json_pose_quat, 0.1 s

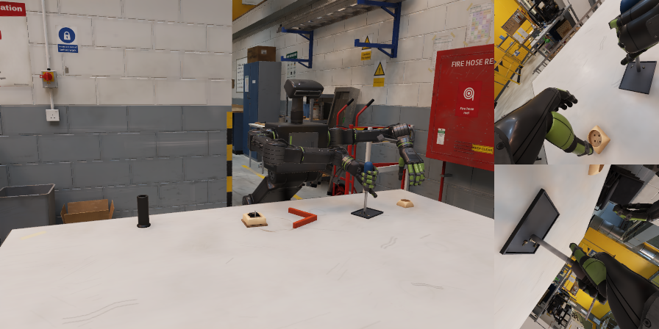R 570 28 125, 85 -45 -27, 42 89 -17, 0, tips 67 95 79, 21 36 82, 5 29 70, -11 27 65, -27 39 74. L 501 276 120, 0 1 -100, -97 26 0, 85, tips 15 3 125, 21 -97 125, 4 -97 125, -12 -98 122, -28 -97 106. Base. Camera 1661 -869 468, -92 34 -19, 34 94 1
{"right": {"position": [0.570, 0.028, 0.125], "rotation": [0.570, 0.125, 0.788, -0.196], "gripper": 0.000, "thumb": [0.067, 0.095, 0.079], "index": [0.021, 0.036, 0.082], "middle": [0.005, 0.029, 0.070], "ring": [-0.011, 0.027, 0.065], "little": [-0.027, 0.039, 0.074]}, "left": {"position": [0.501, 0.276, 0.120], "rotation": [0.003, -0.608, 0.794, 0.001], "gripper": 0.085, "thumb": [0.015, 0.003, 0.125], "index": [0.021, -0.097, 0.125], "middle": [0.004, -0.097, 0.125], "ring": [-0.012, -0.098, 0.122], "little": [-0.028, -0.097, 0.106]}, "base": [0.000, 0.000, 0.000]}

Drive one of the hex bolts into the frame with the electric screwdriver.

{"right": {"position": [0.574, 0.025, 0.126], "rotation": [0.569, 0.124, 0.789, -0.195], "thumb": [0.065, 0.096, 0.080], "index": [0.021, 0.036, 0.077], "middle": [0.005, 0.030, 0.064], "ring": [-0.011, 0.028, 0.060], "little": [-0.027, 0.040, 0.072]}, "left": {"gripper": 0.086, "little": [-0.028, -0.098, 0.106]}}
